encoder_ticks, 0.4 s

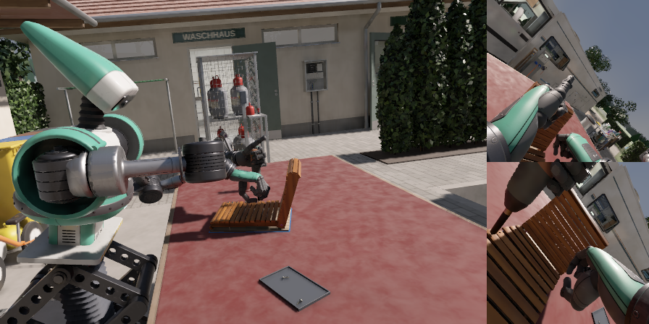R joints 100 -1 -101 91 38 -96 93, 525 102 95, 23 -22 -95, 97 -3 25, 0, tips 18 36 106, 19 58 108, 6 44 74, -10 40 66, -21 39 59. L joints 19 37 4 102 122 -50 12, 544 200 231, -2 -100 4, -99 1 -17, 0, tips 65 -96 80, 22 -40 73, 5 -41 76, -11 -34 72, -28 -43 75. Torso joints 181. Base. Camera 361 -936 481, 11 97 -22, 99 -14 -9
3188,2041,901,3086,2484,952,3111,0,18,36,106,19,58,108,6,44,74,-10,40,66,-21,39,59,2268,2474,2092,3204,3442,1482,2186,0,65,-96,80,22,-40,73,5,-41,76,-11,-34,72,-28,-43,75,181,0,0,2048

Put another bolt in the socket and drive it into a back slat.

3188,2041,901,3085,2484,953,3111,0,18,37,106,19,57,108,6,44,74,-10,40,66,-21,39,59,2267,2475,2091,3203,3440,1481,2184,0,65,-96,79,22,-40,71,5,-41,73,-11,-36,69,-29,-42,74,181,0,0,2048
